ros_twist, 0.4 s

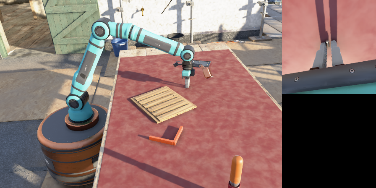R 854 -154 14, 0 1 -100, 39 92 2, 12. Base. Camera 611 -1668 832, -4 87 -49, 100 0 -8

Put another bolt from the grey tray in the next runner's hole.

twist: {linear: {x: -0.018, y: 0.006, z: 0.013}, angular: {x: -0.04, y: 0.00, z: 0.09}}
gripper: {position: 0.012}
cmd_vel: {linear: {x: 0.000, y: 0.000}, angular: {z: 0.000}}
